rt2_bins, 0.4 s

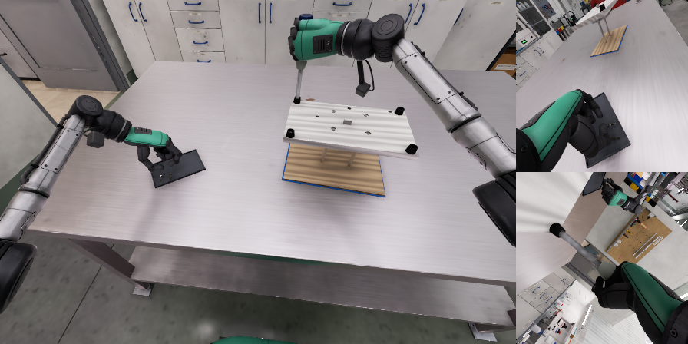R 770 -14 293, 94 33 -9, -34 93 -16, 0, tips 35 64 103, 20 39 66, 5 37 67, -9 33 61, -22 32 59. L 545 320 32, -14 -12 -98, -53 85 -3, 4, tips 18 -33 107, 18 -61 108, 6 -43 74, -10 -41 66, -21 -39 60. Base. Head 7 39. Camera 157 10 491, 65 9 -75, 11 -99 -2

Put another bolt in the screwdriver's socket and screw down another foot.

0 128 128 130 128 128 128 255 128 128 128 128 128 128 128 128 128 128 128 128 128 128 128 128 128 128 128 128 128 245 128 128 128 128 128 128 128 128 128 128 128 128 128 128 128 128 128 128 128 128
